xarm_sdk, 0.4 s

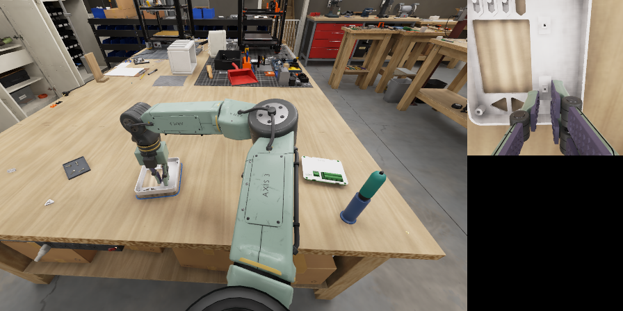R 678 278 51, 1 0 -100, 15 -99 1, 13. Base. Camera 240 4 558, 75 3 -66, 5 -100 0
arm.set_servo_cartesian([678.1, 278.3, 50.9, 179.7, -0.4, 8.9])
arm.set_gripper_position(91)
base.move(0.0, 0.0, 0.0)

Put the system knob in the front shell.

arm.set_servo_cartesian([677.2, 278.1, 42.1, 180.1, -1.0, 8.9])
arm.set_gripper_position(72)
